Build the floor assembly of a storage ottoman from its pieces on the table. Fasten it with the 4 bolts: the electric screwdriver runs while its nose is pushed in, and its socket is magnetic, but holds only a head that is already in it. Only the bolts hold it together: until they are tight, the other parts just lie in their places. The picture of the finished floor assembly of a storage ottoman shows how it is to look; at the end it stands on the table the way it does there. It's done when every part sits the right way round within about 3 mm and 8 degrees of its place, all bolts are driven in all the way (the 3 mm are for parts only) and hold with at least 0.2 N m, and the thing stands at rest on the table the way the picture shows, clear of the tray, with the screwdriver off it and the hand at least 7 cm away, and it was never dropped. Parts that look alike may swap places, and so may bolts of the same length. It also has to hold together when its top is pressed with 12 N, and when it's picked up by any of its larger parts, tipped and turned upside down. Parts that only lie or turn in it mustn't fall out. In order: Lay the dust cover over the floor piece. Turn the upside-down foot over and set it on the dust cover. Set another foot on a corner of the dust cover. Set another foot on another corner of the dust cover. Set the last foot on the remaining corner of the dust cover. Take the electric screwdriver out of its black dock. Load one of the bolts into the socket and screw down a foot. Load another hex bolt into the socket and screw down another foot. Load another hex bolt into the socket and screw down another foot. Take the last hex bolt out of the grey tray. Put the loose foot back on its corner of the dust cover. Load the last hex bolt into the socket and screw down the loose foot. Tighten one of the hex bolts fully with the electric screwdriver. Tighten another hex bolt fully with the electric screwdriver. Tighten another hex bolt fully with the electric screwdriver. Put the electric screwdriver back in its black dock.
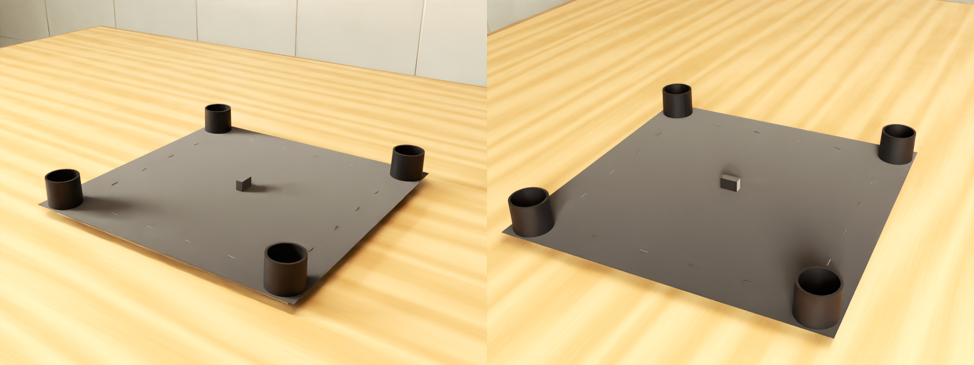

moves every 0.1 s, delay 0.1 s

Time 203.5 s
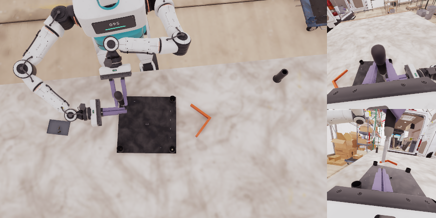C575 R448820335598515513513500401003e331786376 L449778329511558419401501488029e514759395

hold
hold
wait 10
L500501500
L499504500
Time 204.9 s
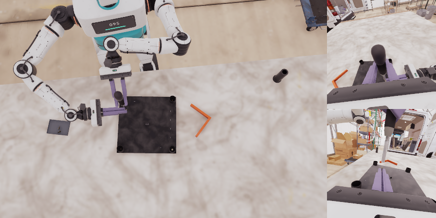C575 R448821335598515513513500401003e331786376 L449779329511558419401501488029e514759395

L498507500
L498508501
L500507501
hold
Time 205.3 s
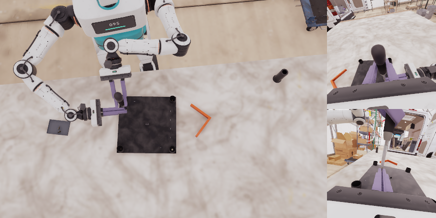C575 R448821335598515513513500401003e331786376 L448782329510558419401501488029e514760394

hold
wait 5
L499500500
hold
L500501500
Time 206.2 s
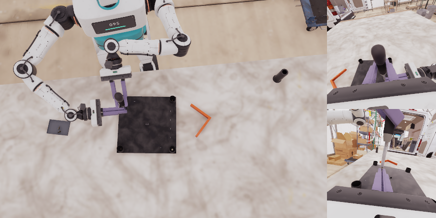C575 R448821335598515513513500401003e331786376 L448783329511558419401501488029e514761394

L500502500
L500502500
L500503500
L500504501
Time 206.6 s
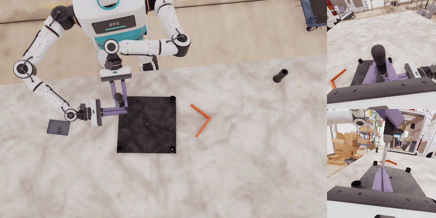C575 R448821335598515513513500401003e331786376 L448783329511558419401501488029e514761394

R501497501500500499500 L500505501
L500505500
R500496500 L500505500
hold
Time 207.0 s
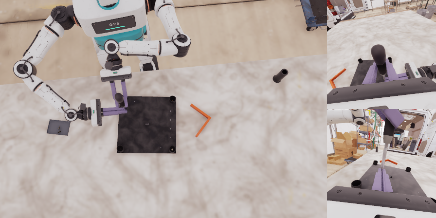C575 R448821336598515512512500401003e331786376 L448784329511558419401501488029e514762394

hold
hold
hold
L500501500
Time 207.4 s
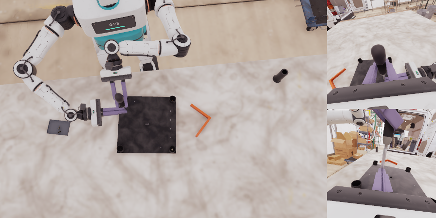C575 R448821335598515513513500401002e331786376 L448785329510557419401501488029e514762394

L500499500
L500498500
L500499500
hold
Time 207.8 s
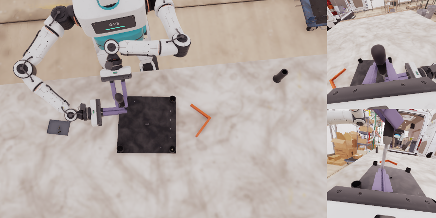C575 R448820335598515513513500401003e331786376 L448784329511558419401501488029e514761394

L500500500
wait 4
R500500500500500500514
hold
hold
hold
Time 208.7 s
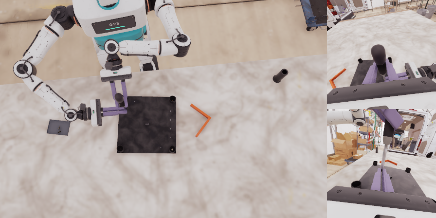C575 R448820335598515513513500401016e331786376 L448784329511558419401501488029e514761394

hold
hold
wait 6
R500503501 L500496501
R500507501 L499491502
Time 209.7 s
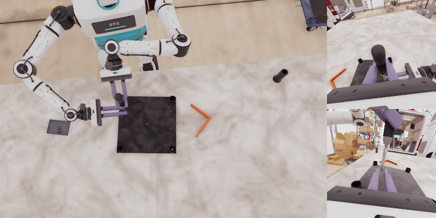C575 R448821335598514513513500401017e331786376 L448784329511558419401501488029e514761394

R500512500499500502500 L496491509e498489501
R501516500499500507500 L493497518e499484503
R502517501499500512500 L489505529499501500500e498481504
R502514501498500514500 L486514537499502500500e496477506
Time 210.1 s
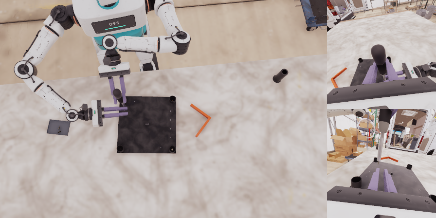C575 R449827336596524512513500401017e332784375 L446783337510557418401501488029e513755395

R502511501498500516500 L486521537e493479505
R501510500498500517500 L489526530501501500500e491485503
R501510499498500516500 L494524519e492490501
R501512500498500515500 L497518509
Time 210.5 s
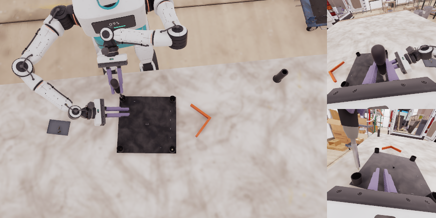C575 R449831336589544512513500401017e335775373 L441792349508557418400500490029e510749397

R500515500498500512500 L499510503500500500500
R500517499498500508500
R500516500499500504500 L500500500
R500511500
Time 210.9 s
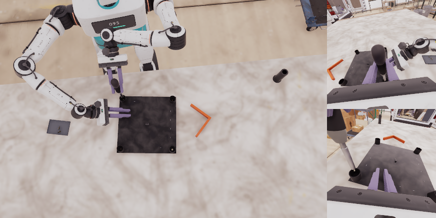C575 R450838336582557510513500401017e340768371 L441796350508557418400500490029e509749396

R499508500
R499508501
R499509501
hold
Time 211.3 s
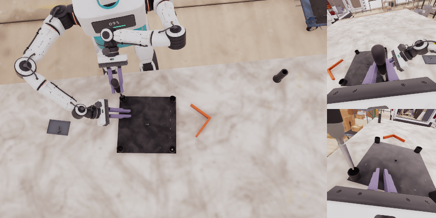C575 R450839335582556510512499401017e341769370 L441796350508557418400500490029e509749396

R499509501
hold
hold
hold
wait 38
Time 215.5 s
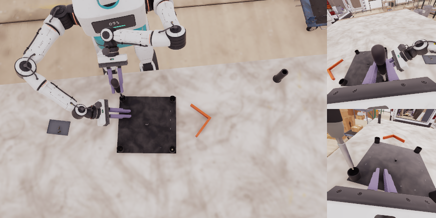C575 R450839335582556510512499401017e341770370 L441796350508557418400500490029e509749396

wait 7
L499501500
L499504500
L498508500
L498514500
L499517500
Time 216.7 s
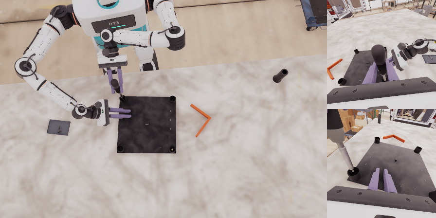C575 R450839335582556510512499401017e341770370 L440798350508556418400500490029e508750396

L500514499
L500510499
hold
L500502500
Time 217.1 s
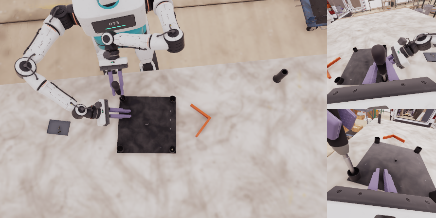C575 R450839335582556510512499401017e341770370 L440804350508556418400500490029e507753395

hold
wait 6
L500502499
L500503499
L500503500
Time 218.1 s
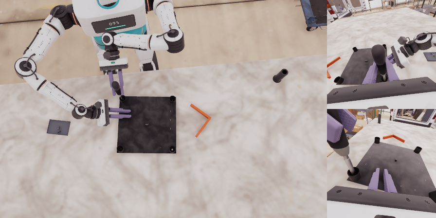C575 R450839335582556510512499401017e341770370 L440805350508557418400500490029e507753395

L501503500
L501505500
L501507500
L500509500
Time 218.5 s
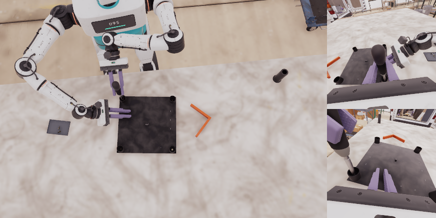C575 R450839335582556510512499401017e341770370 L440805351508556418400500490029e507753394

L500510499
L500509499
L500503500
hold
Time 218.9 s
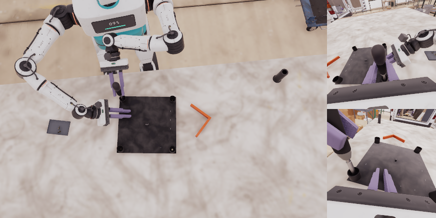C575 R450839335582556510512499401017e341770370 L440807350508556418400501490029e507754394

hold
hold
hold
L500504500
hold
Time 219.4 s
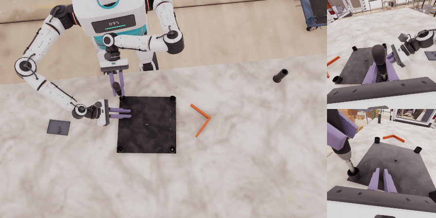C575 R450839335582556510512499401017e341770370 L440808350508556417400501490029e507754394

L500504500
hold
L500505499
hold
hold
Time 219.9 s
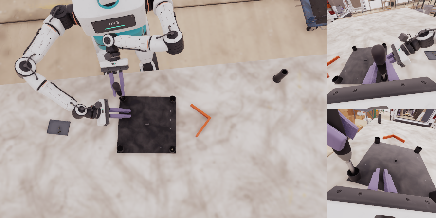C575 R450839335582556510512499401017e341770370 L440808350508556418400501490029e507754394

hold
L500504500
hold
hold
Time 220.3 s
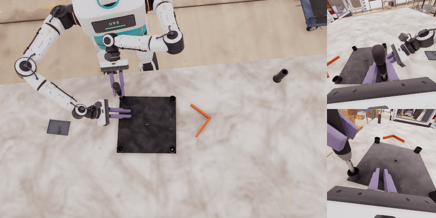C575 R450839335582556510512499401017e341770370 L440808351508556417400501490029e507755394

hold
hold
L500505499
hold
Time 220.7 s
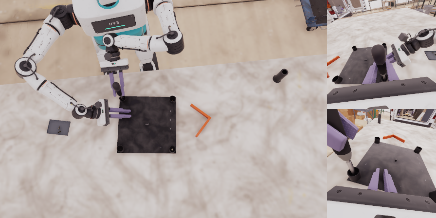C575 R450839335582556510512499401017e341770370 L440808350508556417400501490029e507755394

hold
L500504500
hold
L500505500
